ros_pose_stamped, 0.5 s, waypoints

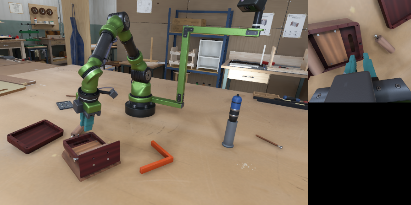R 423 9 99, -12 -27 -96, -34 -89 29, 20. Camera 928 512 450, -85 -39 -35, -44 90 5
pose: {position: {x: 0.4234, y: 0.0092, z: 0.0994}, orientation: {x: 0.972, y: -0.182, z: -0.032, w: 0.145}}
gripper: {position: 0.0201}

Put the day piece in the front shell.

pose: {position: {x: 0.4006, y: -0.0349, z: 0.0973}, orientation: {x: 0.996, y: -0.034, z: -0.027, w: 0.081}}
gripper: {position: 0.0369}
